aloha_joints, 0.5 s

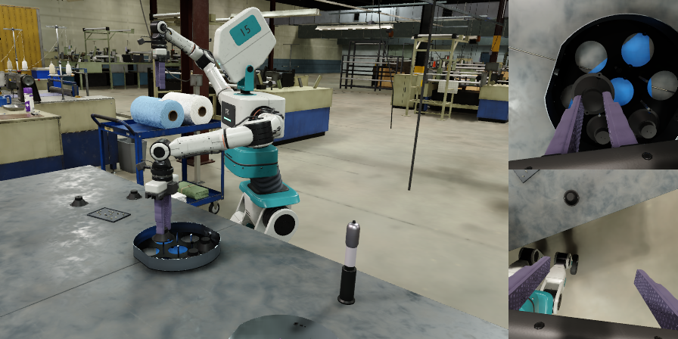R joints 161 44 -129 80 -47 115 -151, 380 -331 1262, 1 0 -100, -1 -100 0, 128. L joints 100 64 -110 86 -85 79 -17, 485 423 865, 1 0 -100, -62 -78 0, 30. Torso joints 339. Base. Camera 647 1671 1409, -34 -90 -27, -94 34 3
[1.738, 1.121, -1.926, 1.505, -1.475, 1.370, -0.301, 0.23, 2.810, 0.767, -2.244, 1.396, -0.823, 2.006, -2.640, 1.00, 0.339, 0.000, 0.000, 0.000]

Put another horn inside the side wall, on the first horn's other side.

[1.630, 1.115, -1.925, 1.331, -1.472, 1.283, -0.531, 0.17, 2.810, 0.768, -2.244, 1.394, -0.822, 2.007, -2.642, 1.00, 0.339, 0.000, 0.000, 0.000]
